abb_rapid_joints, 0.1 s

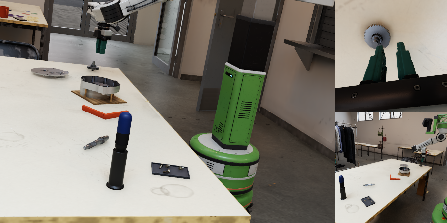R joints -9 61 95 97 -61 -89 -119, 628 -320 117, 0 -1 -100, -50 87 -1, 22. Torso joints 506. Base. Camera 1089 2191 553, -33 -91 -27, -94 29 17
MoveAbsJ [-8.7,61.2,94.6,96.6,-61.0,-88.9,-119.2], vmax, fine, tool0;
g_MoveTo 22.2;
Set_torso [505.9];
Set_base [0.0,0.0,0.0];

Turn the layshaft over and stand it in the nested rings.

Set_base [-3.5,-34.6,0.0];
